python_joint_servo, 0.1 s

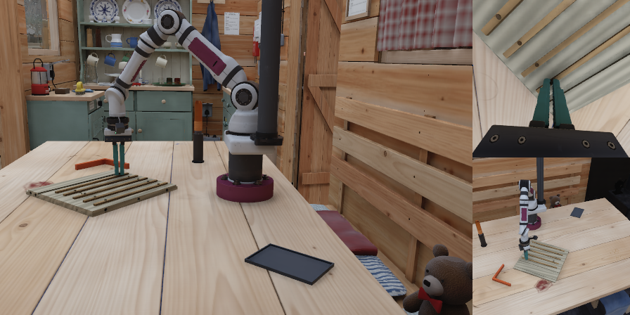R joints 22 43 102 -10 40 51, 384 -153 794, 0 0 -100, 99 12 0, 5. Camera 188 1221 1149, -13 -97 -22, -99 12 2
arm.servo_j([0.381, 0.751, 1.778, -0.181, 0.705, 0.887])
arm.gripper.move(0.005)

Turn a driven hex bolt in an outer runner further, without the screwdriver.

arm.servo_j([0.381, 0.774, 1.776, -0.175, 0.680, 0.867])
arm.gripper.move(0.000)
